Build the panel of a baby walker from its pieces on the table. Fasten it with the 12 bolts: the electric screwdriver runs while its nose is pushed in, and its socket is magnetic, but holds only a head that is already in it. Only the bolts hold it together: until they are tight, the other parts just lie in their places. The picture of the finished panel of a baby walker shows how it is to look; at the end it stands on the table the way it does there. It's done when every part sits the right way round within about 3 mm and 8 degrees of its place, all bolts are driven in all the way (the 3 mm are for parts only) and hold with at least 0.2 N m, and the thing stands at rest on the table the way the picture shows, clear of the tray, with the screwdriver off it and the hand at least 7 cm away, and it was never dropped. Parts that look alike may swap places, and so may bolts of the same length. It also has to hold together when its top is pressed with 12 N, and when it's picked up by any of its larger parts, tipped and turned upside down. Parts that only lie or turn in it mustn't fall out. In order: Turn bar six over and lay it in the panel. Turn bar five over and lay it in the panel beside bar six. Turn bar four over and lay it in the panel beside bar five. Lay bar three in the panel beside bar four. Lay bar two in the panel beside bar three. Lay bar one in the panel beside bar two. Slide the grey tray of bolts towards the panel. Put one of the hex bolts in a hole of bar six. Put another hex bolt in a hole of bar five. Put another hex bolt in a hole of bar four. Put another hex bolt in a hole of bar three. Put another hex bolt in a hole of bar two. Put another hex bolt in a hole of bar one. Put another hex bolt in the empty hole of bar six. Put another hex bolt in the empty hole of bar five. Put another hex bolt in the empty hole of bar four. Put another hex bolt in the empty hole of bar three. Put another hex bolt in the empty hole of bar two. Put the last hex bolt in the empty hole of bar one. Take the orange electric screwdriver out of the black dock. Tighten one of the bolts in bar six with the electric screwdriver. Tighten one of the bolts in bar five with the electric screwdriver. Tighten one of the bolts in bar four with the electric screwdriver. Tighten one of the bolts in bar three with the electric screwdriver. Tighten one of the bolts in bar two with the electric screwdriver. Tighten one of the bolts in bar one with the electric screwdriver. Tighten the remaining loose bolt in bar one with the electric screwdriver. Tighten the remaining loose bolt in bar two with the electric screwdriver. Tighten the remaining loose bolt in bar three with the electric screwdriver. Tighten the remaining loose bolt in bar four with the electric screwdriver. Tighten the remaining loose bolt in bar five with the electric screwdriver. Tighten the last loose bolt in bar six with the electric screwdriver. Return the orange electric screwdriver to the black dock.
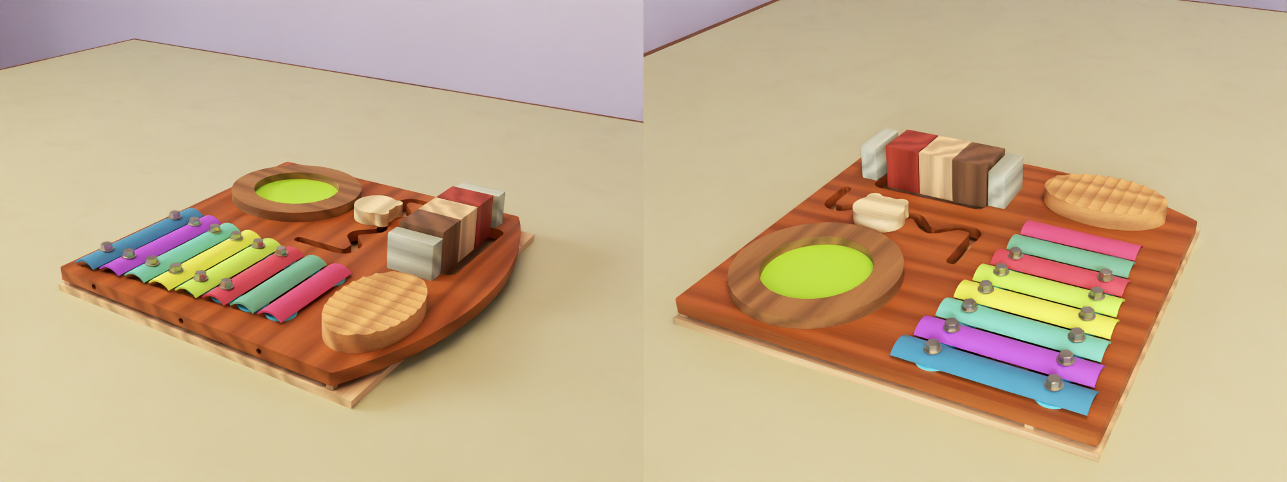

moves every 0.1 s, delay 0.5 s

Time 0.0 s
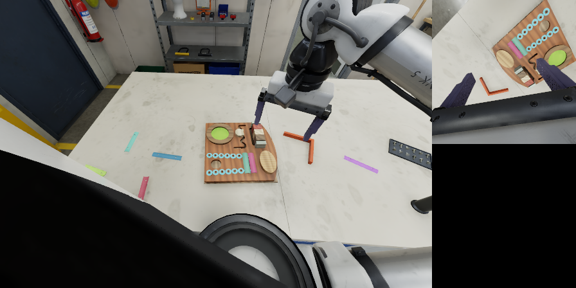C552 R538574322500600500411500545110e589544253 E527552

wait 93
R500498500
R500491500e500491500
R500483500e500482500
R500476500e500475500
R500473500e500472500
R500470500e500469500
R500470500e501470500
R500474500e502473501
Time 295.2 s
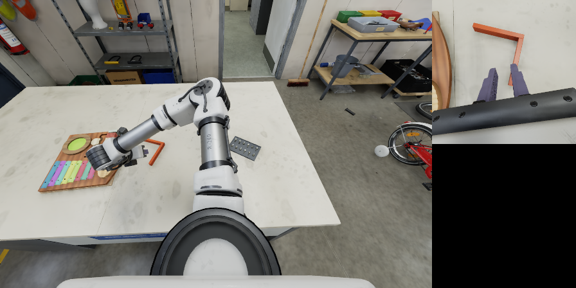C552 R416646355507578562598482511024e493566341 E500552

hold
hold
hold
hold
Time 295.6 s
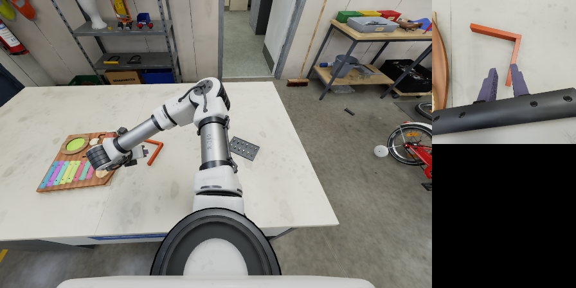C552 R416646355507578562598482511024e493566342 E500552

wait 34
R505500501500503501500
R514500502499507503500
R523500503498512505500
R530500505498516506500
R534499506498518506500
R535499506498518506500
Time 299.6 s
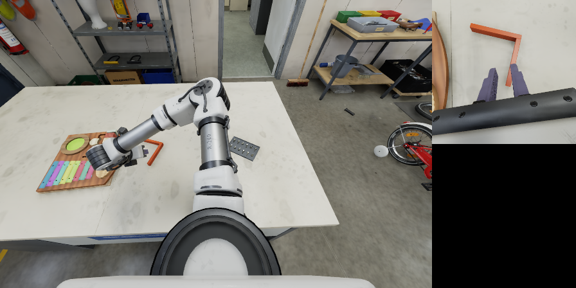C552 R416646355507578562598482511024e494566342 E500552

R535499505497518506500
R535499506497519506540
R535499506498519507540
R536501505498518507540
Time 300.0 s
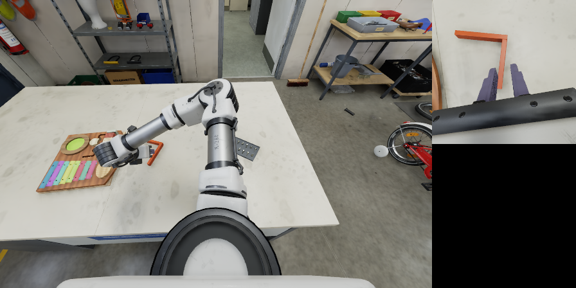C552 R427646357513580558599490493024e504568341 E500552

R536500505498518506540
R535499506498518506540
R535499506498518506540
R535501506497518506540
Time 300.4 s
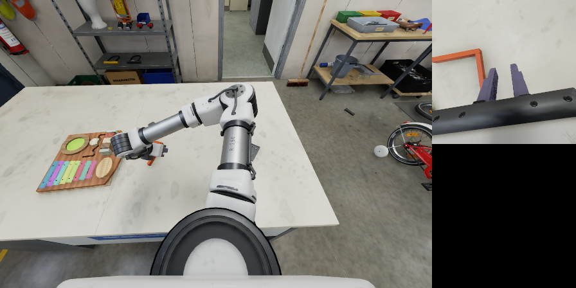C552 R441646359520584551594498467024e518570339 E500552

R534502507497518507500e530502486
R533501508498519507500
R532499507498519506500
R532499506498518506500
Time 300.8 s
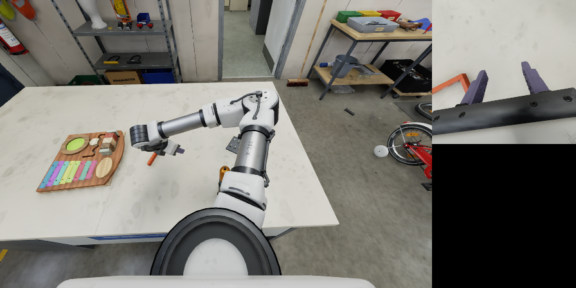C552 R456646362524587543582506443075e532572335 E500552

R534498506498518506500
R535499505498518507500
R535500504497518507500
R535501504497518506500
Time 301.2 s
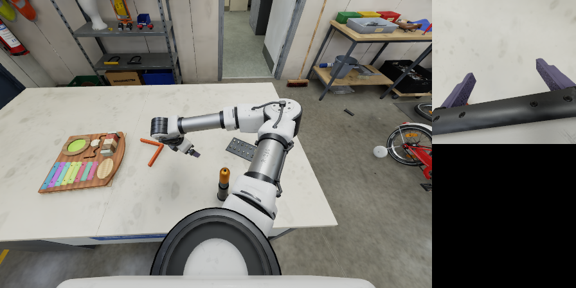C552 R471649365525591533563511423108e544576329 E500552

R534500505498518506500
R532500504498518507500
R532500504498518507500
R532500505497519506500
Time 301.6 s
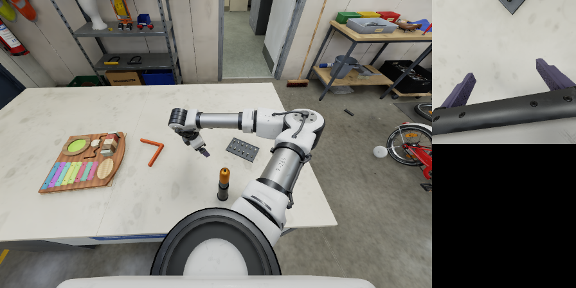C552 R485648367523594524540513409108e556578320 E500552

R532500506497518506500
R532500507498518506500
R533499506498518507500
R534498506498518507500
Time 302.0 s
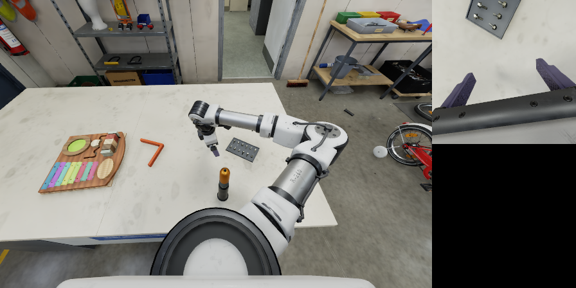C552 R499648368519597515513512402108e565580311 E500552

R533498506498518506500
R532498506498518506500
R529503505498517506500
R525512504498514505500
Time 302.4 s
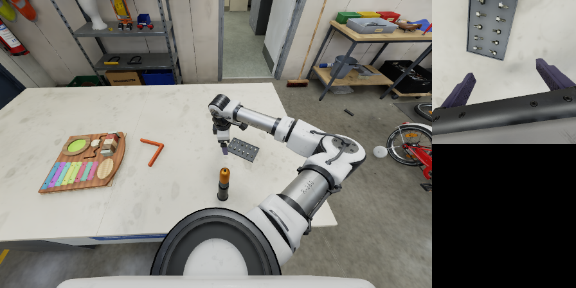C552 R513648371513599507486509401108e571583303 E500552

R516517503499509503500
R507518501
R502513500500501500500
hold
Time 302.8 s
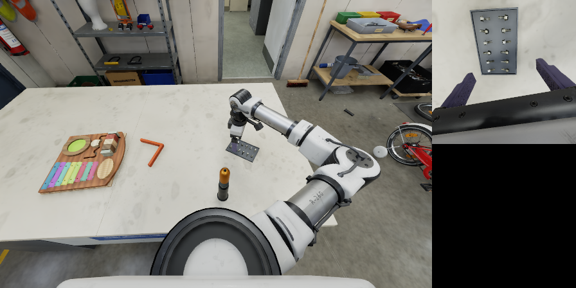C552 R527647373504600502460503408108e575585296 E500552

R500501500
hold
hold
hold
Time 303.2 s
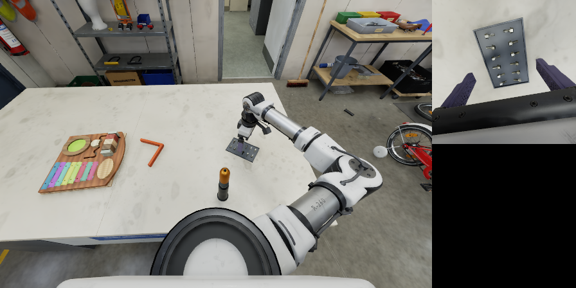C552 R532654374500600500450500413108e575589295 E500552

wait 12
R499505500
R497511499
R497517499
R498519499
R499518500
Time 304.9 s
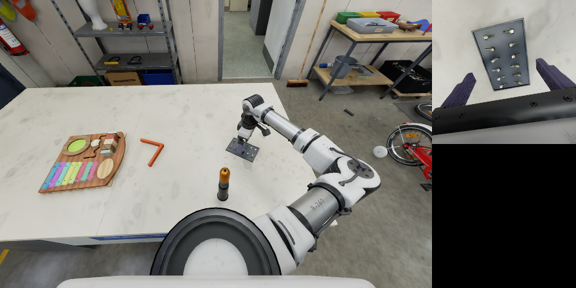C552 R532655374500600500450500413108e575589295 E500552

R499515500
R499510500
R500505500
R500502500
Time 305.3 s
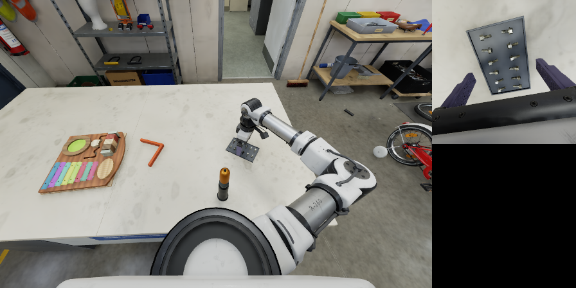C552 R531661374500600500450500413108e575592295 E500552

hold
R500501500500500500491
hold
hold
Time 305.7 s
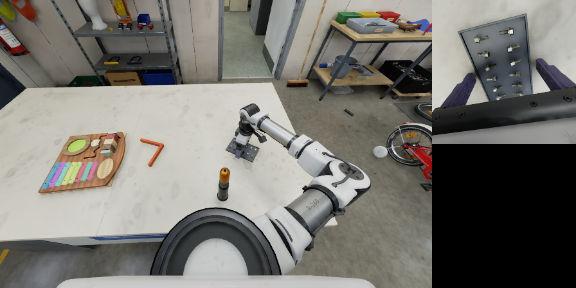C552 R531665374500600500450500413108e574594295 E500552

hold
R500499500500501500495
hold
hold
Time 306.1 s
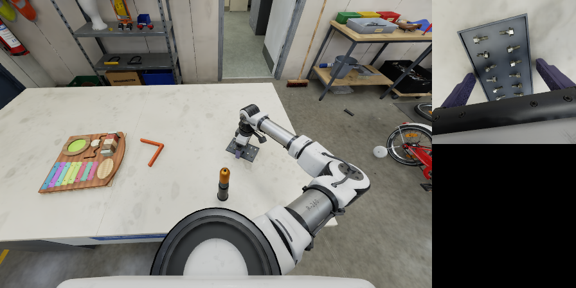C552 R531666374500600500450500413108e574594295 E500552

R500500499500500500490
R500500499500500500490
R500500499500500500490
hold
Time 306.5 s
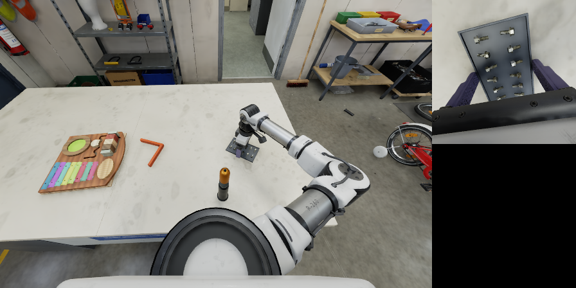C552 R531666374500600500449500414096e574594295 E500552

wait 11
R499499500
hold
R499499499
R498500499500501500500
R498500500500502500500
R497500500
R496500499500502501500
R495501499500503501500
R494501499500503501500
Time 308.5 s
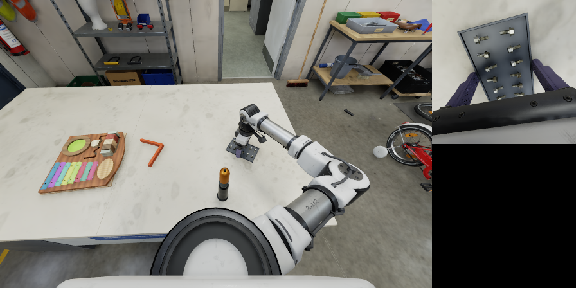C552 R531666374501600500449500414096e574594295 E500552

R494501499500504501500
R493500498500504501500
R492500498500504501500
R492500498500504501500
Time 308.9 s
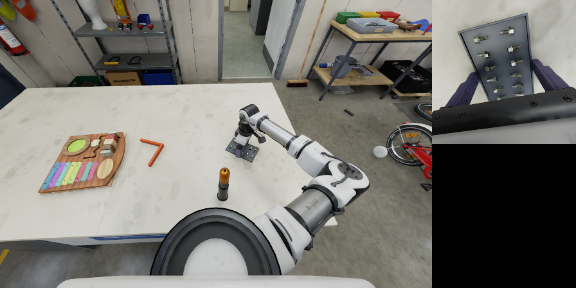C552 R530666374501600500448500415096e574595295 E500552

R492500498499504501500
R492500498499504501500
R491500498500504501500
R491500498500503501500
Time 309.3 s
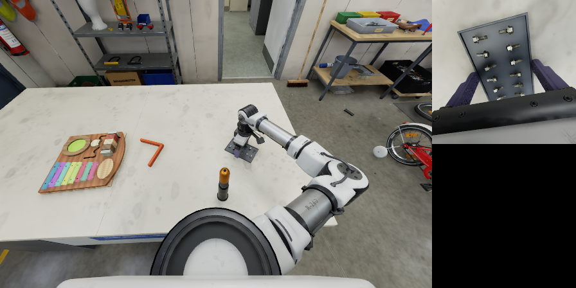C552 R529666373501600500445501417096e574595295 E500552

R492500498500503501500
R492500498500504501500
R491500499500503501500
R491499499500504501500
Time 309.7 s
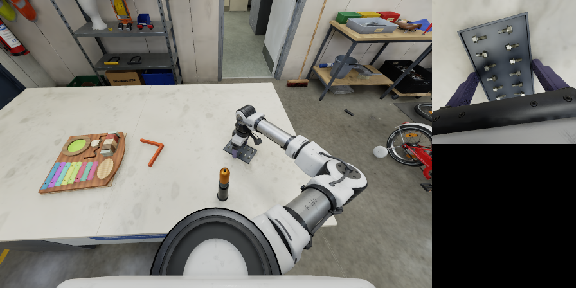C552 R527666373501600500441501419096e573595296 E500552

R492499499500504501500
R493499499500503501500
R493499499500503501500e498507501
R493499499500503501500e496514499
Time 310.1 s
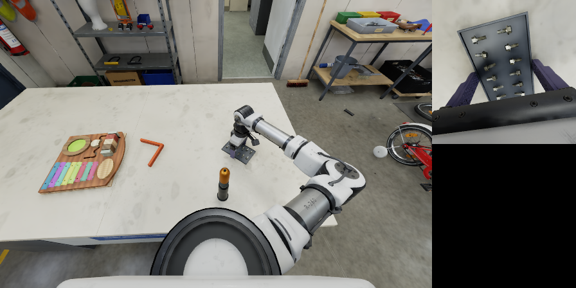C552 R525666372501600500437501422096e573596297 E500552

R493499499500503501500e493528497
R493500498500503501500e489538494
R493500498500504500500e487540494
R493500498500504501500e486535496
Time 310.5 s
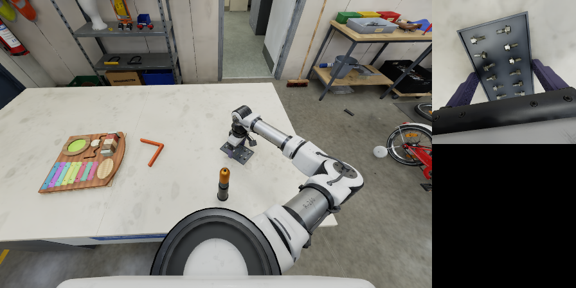C552 R523666372501600500434501425096e572597297 E500552

R491500498500504501500e486532497
R491500498499503501500e484530498
R491500499499503501500e483527499
R492500498500504501500e484524498
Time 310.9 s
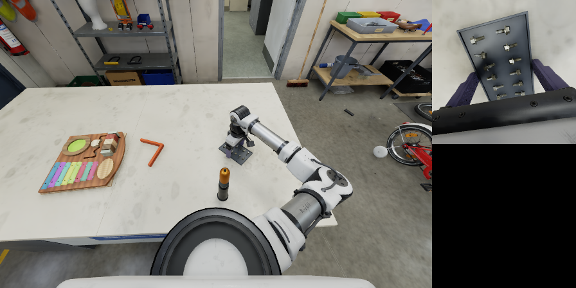C552 R521666371501600500431501428096e569610295 E500552

R492500498500504501500e485522498
R492500498500504501500e485521498
R492500498500504501500e484520498
R492499497500503501500e484519499
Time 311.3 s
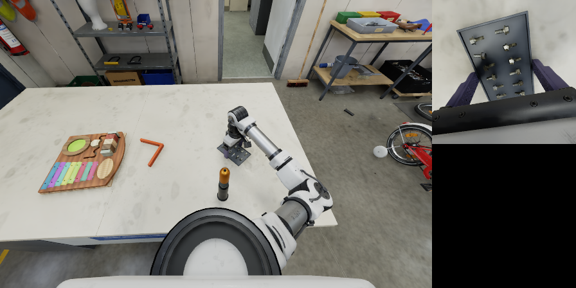C552 R519666371501600500428501431096e563622294 E500552

R492500498500504501500e484517499
R493500498500504501500e484516500
R492499498499504501500e484515501
R492499498499504501500e484515501
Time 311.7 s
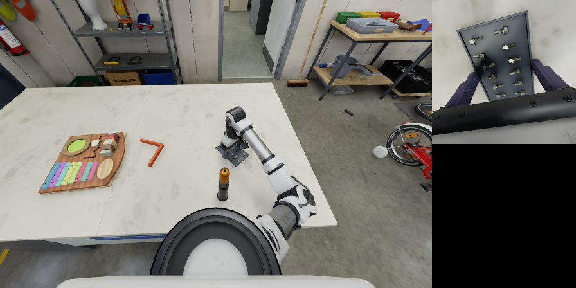C552 R517666370501600500425501434096e557630293 E500552

R493500499500503501500e486512500
R494501499500503501500
Re493506499
R497501499500501501500
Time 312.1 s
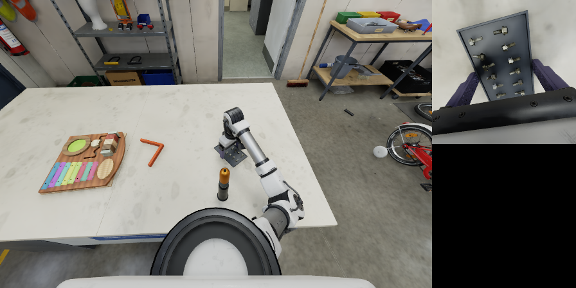C552 R514666370501600500422501438096e551636293 E500552

hold
hold
hold
hold
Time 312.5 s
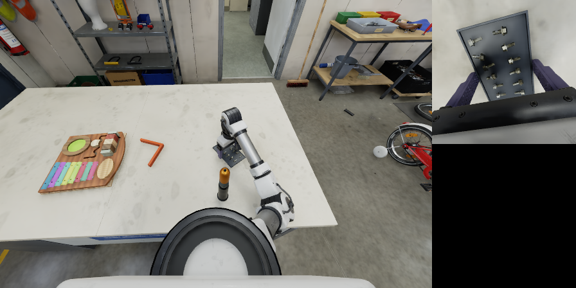C552 R513666370501600500419501441096e547640293 E500552

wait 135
R497501499500500501514
R497501499500500501512
hold
hold
hold
hold
R500499500500498500500
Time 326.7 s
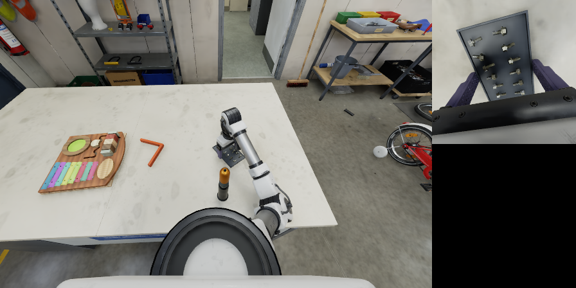C552 R512666369501600500419501441098e547640292 E500552

R500498501499492501500
R501495501499487501500
R501492501500483500500e514484504
R501490500500481500500e523475505
